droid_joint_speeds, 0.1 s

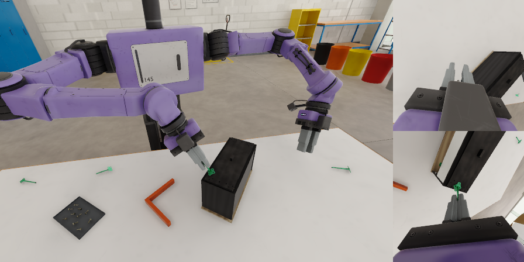R joints 87 35 85 114 -94 -66 109, 484 23 979, 32 43 -84, 3 89 46, 4. L joints 112 86 53 105 -60 -59 23, 502 383 936, 32 -35 -88, -13 -94 32, 20. Torso joints 790. Base. Camera 824 -102 1334, -79 25 -56, 33 94 -4

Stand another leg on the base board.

[0.01, 0.00, -0.01, 0.00, 0.00, 0.01, 0.00, 1.00, -0.04, -0.19, -0.19, -0.50, -0.20, -0.09, 0.77, 0.79, 0.000, 0.000, 0.000, 0.00]
